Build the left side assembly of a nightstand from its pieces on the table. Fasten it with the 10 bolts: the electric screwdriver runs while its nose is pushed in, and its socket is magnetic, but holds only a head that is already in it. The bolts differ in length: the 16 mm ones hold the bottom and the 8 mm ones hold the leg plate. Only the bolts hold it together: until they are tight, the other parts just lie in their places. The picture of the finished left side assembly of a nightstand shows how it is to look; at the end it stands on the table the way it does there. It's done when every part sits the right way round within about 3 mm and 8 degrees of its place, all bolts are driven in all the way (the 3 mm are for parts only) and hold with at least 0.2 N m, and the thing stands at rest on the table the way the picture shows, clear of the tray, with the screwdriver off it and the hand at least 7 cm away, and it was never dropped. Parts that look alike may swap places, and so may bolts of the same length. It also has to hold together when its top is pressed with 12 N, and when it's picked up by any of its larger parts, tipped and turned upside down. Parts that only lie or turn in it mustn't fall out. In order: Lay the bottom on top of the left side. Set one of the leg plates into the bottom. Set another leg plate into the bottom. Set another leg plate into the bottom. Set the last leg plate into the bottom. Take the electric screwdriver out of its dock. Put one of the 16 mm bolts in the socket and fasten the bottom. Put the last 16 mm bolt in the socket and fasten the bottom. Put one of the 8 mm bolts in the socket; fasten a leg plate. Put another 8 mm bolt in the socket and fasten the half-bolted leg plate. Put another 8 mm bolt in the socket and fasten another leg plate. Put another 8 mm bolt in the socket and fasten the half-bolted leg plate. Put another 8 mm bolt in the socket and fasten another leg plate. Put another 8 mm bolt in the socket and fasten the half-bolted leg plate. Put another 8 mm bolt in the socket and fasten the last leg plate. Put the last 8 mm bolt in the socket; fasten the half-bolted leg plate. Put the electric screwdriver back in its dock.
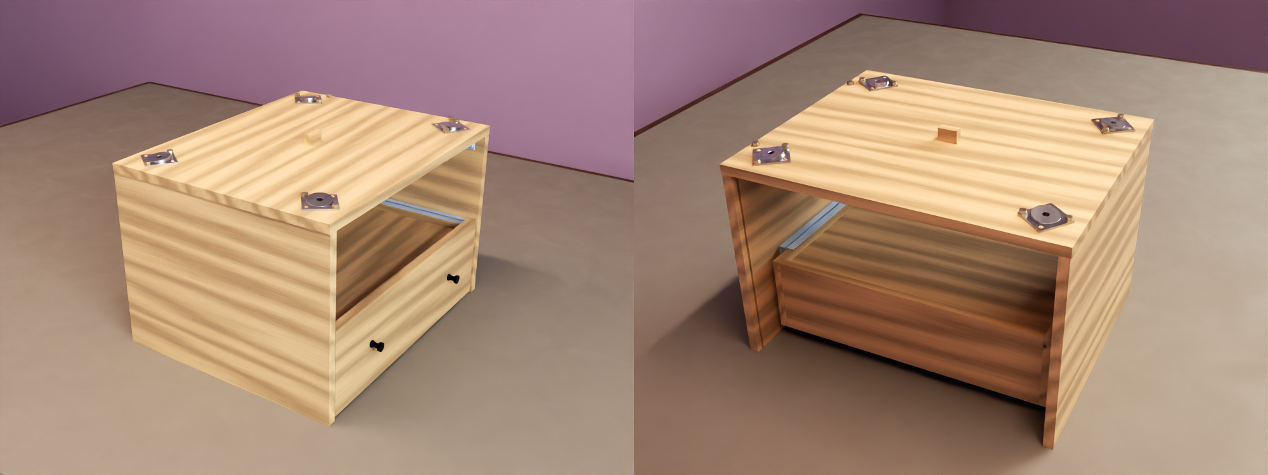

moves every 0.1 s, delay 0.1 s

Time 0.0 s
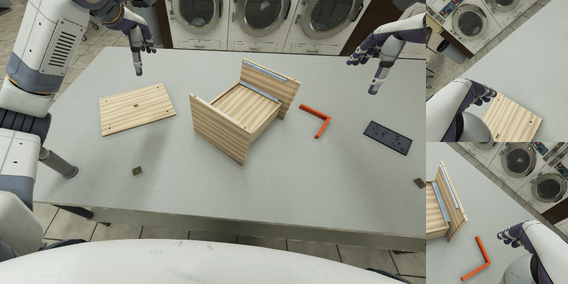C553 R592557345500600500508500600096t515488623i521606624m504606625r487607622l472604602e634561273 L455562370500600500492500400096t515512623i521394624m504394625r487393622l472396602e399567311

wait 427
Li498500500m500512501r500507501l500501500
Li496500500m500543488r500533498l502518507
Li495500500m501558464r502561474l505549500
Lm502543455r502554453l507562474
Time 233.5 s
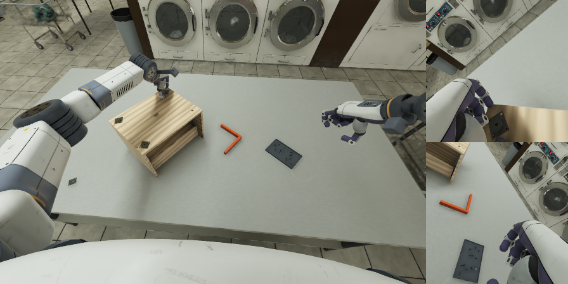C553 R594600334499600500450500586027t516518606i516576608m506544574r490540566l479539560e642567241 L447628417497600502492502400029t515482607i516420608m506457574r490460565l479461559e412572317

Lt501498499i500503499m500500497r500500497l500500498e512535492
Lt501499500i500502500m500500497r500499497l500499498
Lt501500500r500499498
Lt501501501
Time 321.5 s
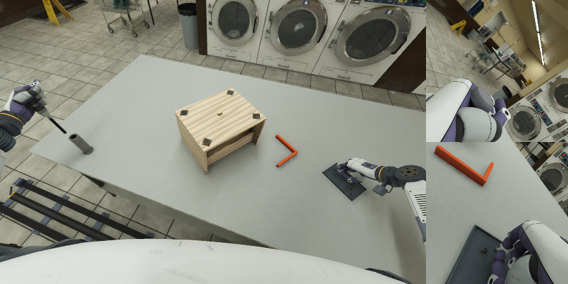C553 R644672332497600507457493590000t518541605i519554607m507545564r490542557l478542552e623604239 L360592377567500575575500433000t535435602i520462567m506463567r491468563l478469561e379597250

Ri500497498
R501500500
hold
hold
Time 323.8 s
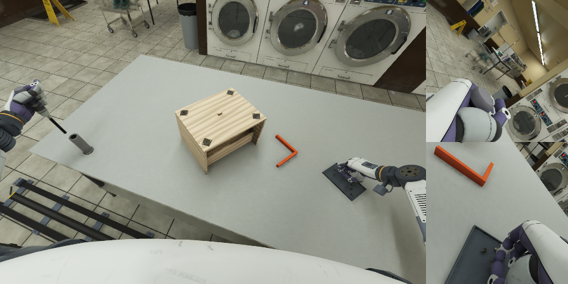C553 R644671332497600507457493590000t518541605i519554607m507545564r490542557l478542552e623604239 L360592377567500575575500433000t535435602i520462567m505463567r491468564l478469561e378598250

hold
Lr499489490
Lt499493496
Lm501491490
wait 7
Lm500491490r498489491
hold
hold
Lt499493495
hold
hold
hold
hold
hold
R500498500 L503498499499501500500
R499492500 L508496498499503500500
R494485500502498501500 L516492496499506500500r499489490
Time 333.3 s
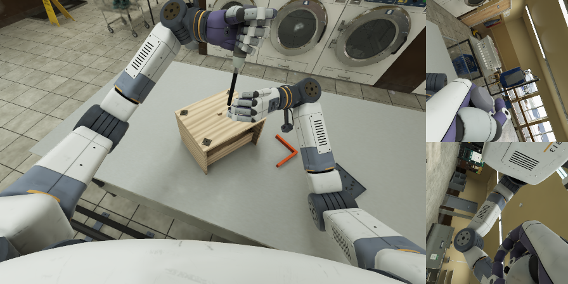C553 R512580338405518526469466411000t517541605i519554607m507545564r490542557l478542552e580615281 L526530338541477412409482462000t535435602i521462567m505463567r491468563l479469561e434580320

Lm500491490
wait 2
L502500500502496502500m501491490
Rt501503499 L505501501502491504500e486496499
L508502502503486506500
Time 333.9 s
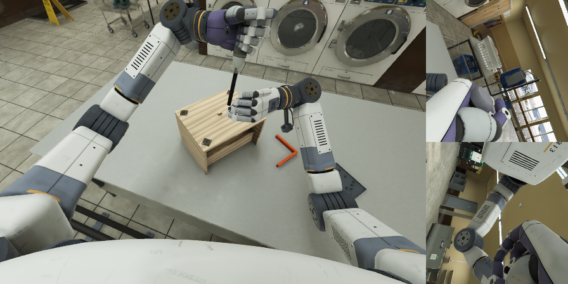C553 R512580338405518526469466411000t517541605i519554607m507545564r490542557l478542552e580615281 L526530338542477412409482462000t535435602i520462567m505463567r491468563l479469561e433580320

L509503503503484507500
L508502503503484506500i500492490
L507502503503486505500r498488492
L504501502502490504500
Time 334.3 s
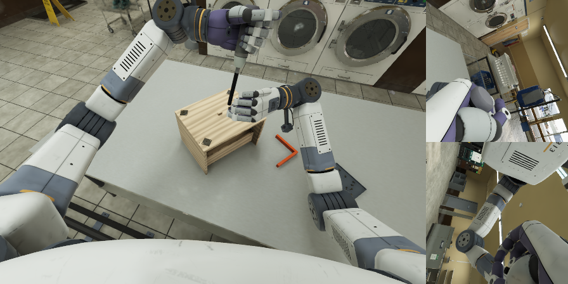C553 R512580338405518526469466411000t517541605i519554607m507545564r490542557l478542552e581615282 L530532339560485421420477444000t535435602i520462567m506463567r491468563l479469561e426578320

hold
Lr499489491
hold
Li501492490m500492490
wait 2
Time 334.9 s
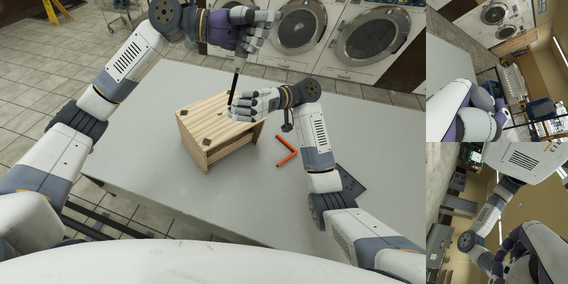C553 R512580338405518526469466411000t517541605i519554607m507545564r490542557l478542552e580615282 L532532340569488428428475435000t535435603i520462567m505463567r491467563l478469561e422576319

hold
hold
Lt499494497m499491490
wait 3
Li502492490
hold
Lm500491490
Lt499494495r499489490
hold
Lm501491490
hold
Rt501504498 Li501492490
hold
hold
Lr499489491
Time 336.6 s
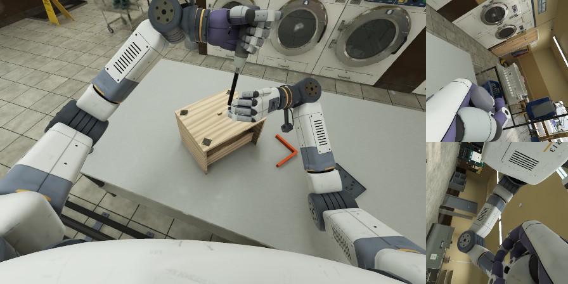C553 R512580338405518526469466411000t518541605i519554607m507545564r490542557l478542552e580615282 L532532340569488428428475435000t535434602i520462567m506463567r491468563l479469561e423576319

Lt499495497
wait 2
Lm500491490
Li500492489
hold
L501500501501498501500
L503501503501494502500m499491490
L504501503501491503500
L503501503501490503500
L502500502501493503500e489489500
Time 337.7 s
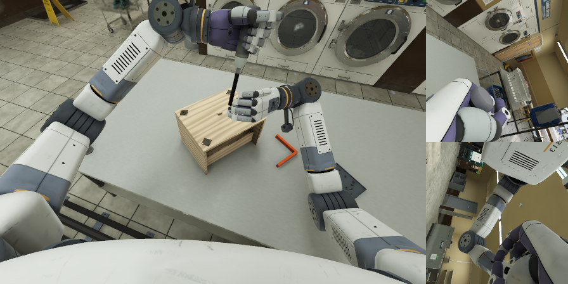C553 R512580338405518526469466411000t518541605i519554607m507545564r490542557l478542552e580615281 L533533341574490433433474430000t535434602i520462567m505463567r491468563l478469561e420575319

Re503499500 Lt499495497
hold
Li501492490m500491490
Ri501497499
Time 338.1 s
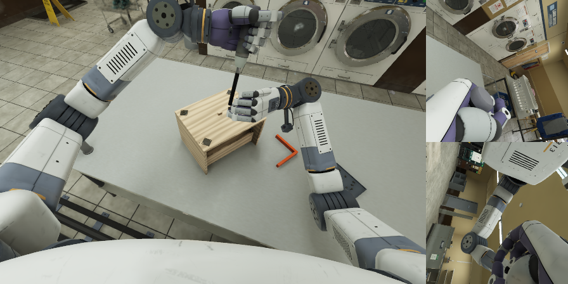C553 R512580338405519526469466411000t518541605i519554607m507545564r490542557l478542552e581615282 L534533342578492438438473426000t535435602i520462567m505463567r491468563l478469561e418572319

hold
Ll501492486
Lm501491490
Li502492489
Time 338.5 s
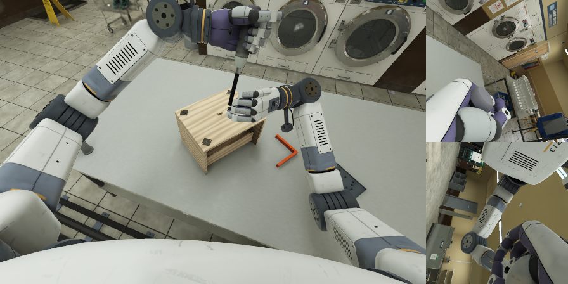C553 R512580338405518526469466411000t518541605i520554607m507545564r490542557l478542552e581615282 L534533342578492438438473426000t535435602i520462567m505463567r491468563l478469561e418572319

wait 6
Lm500491490l500492486
Li501492490
hold
Lt498495497
hold
Lm499491490
hold
hold
Li501492489r498489491
hold
hold
hold
Lr499489491l500492486
Lm501491490
L500501499
L499503498
L499504498
hold
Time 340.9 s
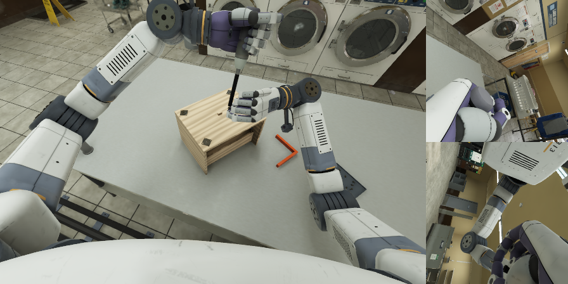C553 R512580338405518526469466411000t518541605i520554607m507545564r490542557l478542552e581615282 L534534342578492438438473426000t535435602i520462567m506463567r491468563l478469561e418572319

L500502499
hold
L500501499
hold
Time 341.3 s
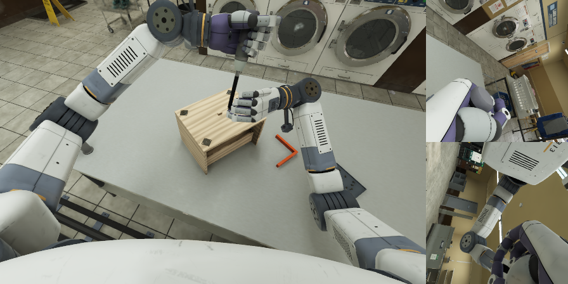C553 R512580338405518526469466411000t518541605i520554608m507545564r490542557l478542552e581615282 L534535342578492438438473426000t535435602i520462567m506463567r491468563l478469561e417573319

R500500500501497501500 L500501499
R500500500502492503500i500497498e500493509
R500500501502488504500e503488514 Lt499496497m500492490
R500500501501488504500
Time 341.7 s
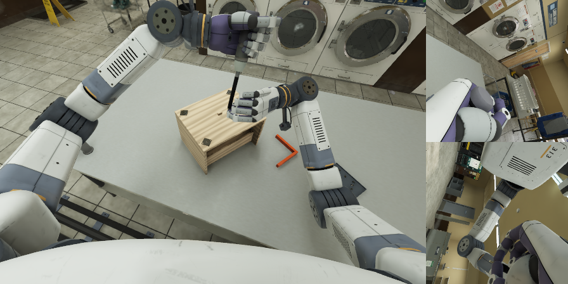C553 R512580338403515519477467409000t518541605i519554608m507545564r490542557l478542552e581614283 L534535341578493438438473426000t535435602i520462567m506463567r491468563l478469561e417573319

R500500501500495501500
R499499500500504498500t501503498 L499500499r499489491
R500499498499510497500e511505489 Lt499495497
R501499498498512496500 Lm499491490
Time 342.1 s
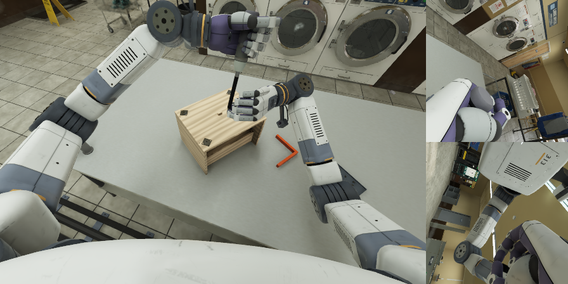C553 R511580338402515516480467408000t519541605i519554608m507545564r490542557l478542552e582611286 L534535341578493438438473426000t535435602i520462567m506463567r491468563l478469561e417573318

R501499499498511496500
R500499500499510497500 L500500500500499500500
R499500500499504500500
R500500500500497501500
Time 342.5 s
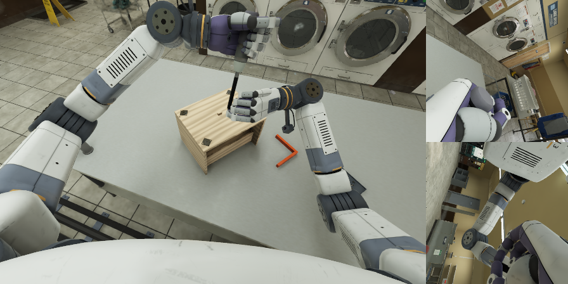C553 R512580339407520530465466413000t519541605i519554607m507545564r490542557l478542552e586614281 L534535341578493438439473426000t535435602i520462567m505463567r491468563l478469561e417573318

R500499501501495501500 L500500500
Lm500492490
L500499500
Rt499503498 L501498500i500492490
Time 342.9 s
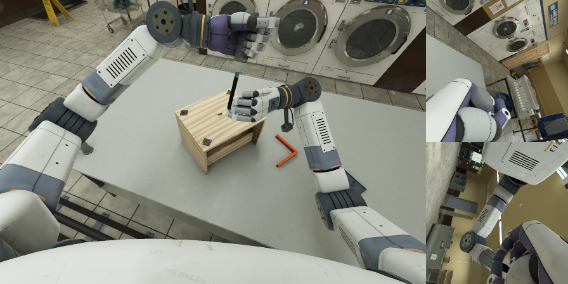C553 R512580339405518526469466411000t519541605i519554607m507545564r490542557l478542552e585613282 L534535341578493438439473426000t535435602i520462567m505463567r491468563l478469561e417573318

R500500499 L501496501m501491490
L501494502
L501493502
L501493501
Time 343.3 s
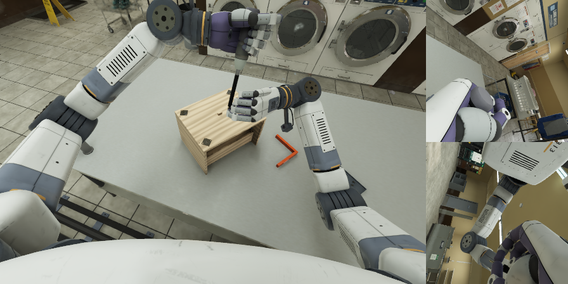C553 R512580339405518526469466411000t518541605i519554607m507545564r490542557l478542552e585613282 L534534342578493438439473426000t535435602i520462567m506463567r491468563l478469561e418573319

L501493501t500495496i501492489
L501492501
L501494501
hold
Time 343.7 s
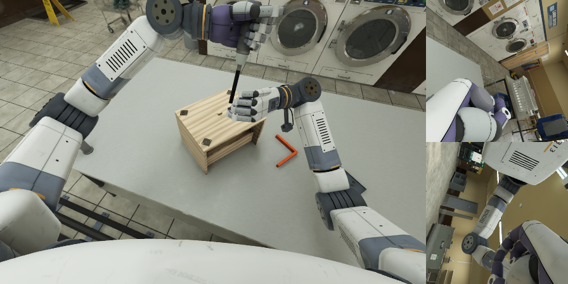C553 R512580339405518526469466411000t518541605i519554607m507545564r490542557l478542552e585613282 L534531343578492438439473426000t535435601i520462567m506463567r491468563l478469561e418571320

Lt499495497
Lm500492490
Li501492490
hold
Rt500503499
hold
Li502492489
Lr499489490
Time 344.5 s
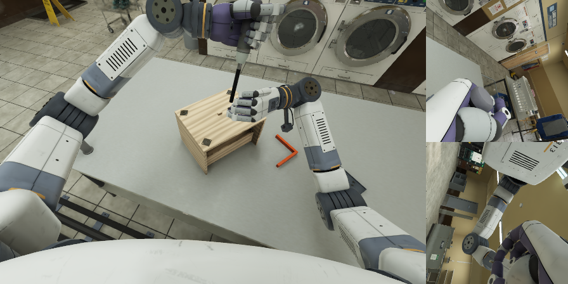C553 R512580339405519526469466411000t518541605i519554607m507545564r490542557l478542552e585613282 L535531343578492438439473426000t535435601i520462567m506463567r491468563l478469561e419571320

hold
Lt499495498m499491490
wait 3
Lt498495496i501492490
Lr499489491
Ri500496498
Lm500492490
Ri501496498 Lt499495497
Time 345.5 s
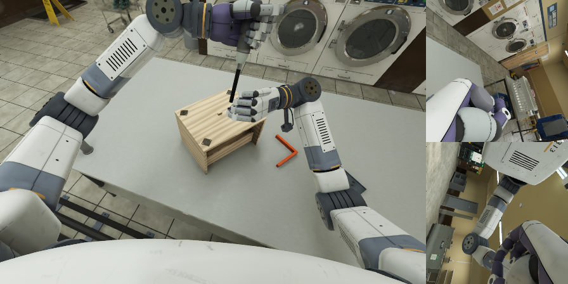C553 R512580339405519526469466411000t518541605i519554608m507545564r490542557l478542552e585613282 L535531343578492438439473426000t535435602i520462567m505463567r491468563l478469561e419571320

hold
hold
Lm501491490
Li501492490
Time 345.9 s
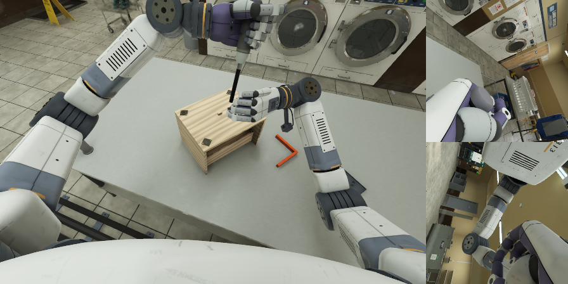C553 R512580339405519526469466411000t518541606i519554608m507545564r490542557l478542552e585613282 L535531343578492438439473426000t535435602i520462567m506463567r491468563l479469561e419571320

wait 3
L499500500
L496500498501500499500
L492501495502500496500
L489501494503501495500m500492490
L489501494503501495500
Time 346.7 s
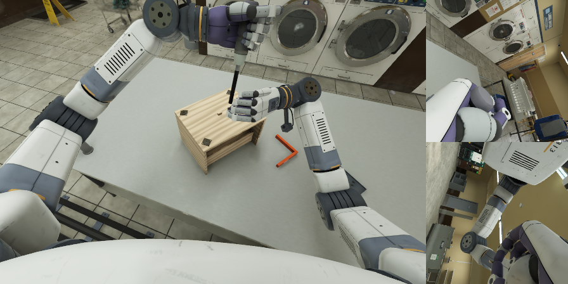C553 R512580339405518526469466411000t518541606i519554608m507545564r490542557l478542552e585613282 L532531342578490438438477425000t535435602i520462567m506463567r491468563l479469561e417573319

L493500497502500497500i500492490
hold
hold
Lm499491490
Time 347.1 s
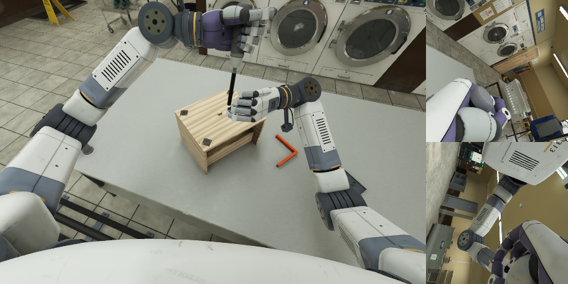C553 R512580339405519526469466411000t518541606i519554608m507545564r490542557l478542552e585613282 L530531341577489438437481425000t535435602i520462567m506463567r491468563l478469561e416576317

L500500499
hold
Li501492489
hold
hold
Lm500492490
hold
Li502492490
hold
Lm501492490
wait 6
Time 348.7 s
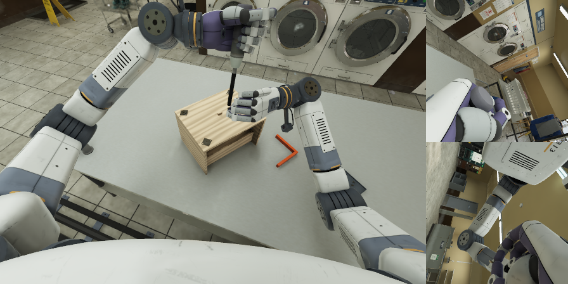C553 R512580339405519526469466411000t518541606i519554608m507545564r490542557l478542552e585613282 L530531340577489438437481425000t535435602i520462567m505463567r491468563l478469561e416576317

hold
Li501492489m500492490
hold
hold
Lr498489491
hold
Lm499492490
hold
Lr499489491
hold
Li500492490
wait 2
Lm500492490
hold
Li501492489
Lm501492490
L500502499
L500505498
L500505498i502492490l501492486
L500503499
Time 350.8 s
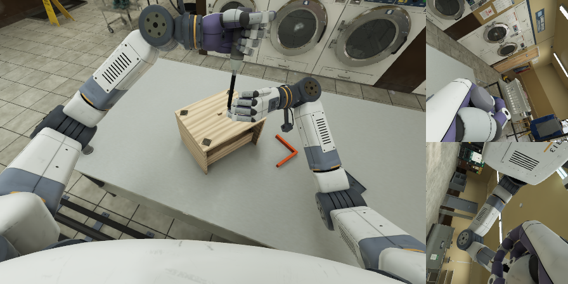C553 R512580339405519526469466411000t518541606i519554608m507545564r490542557l478542552e585613282 L530533340577489438437481425000t535435602i520462567m506463567r491468563l478469561e416577316

hold
Ri501496497 L500500500
L500500499
R500500500500498501500 Ll500492486
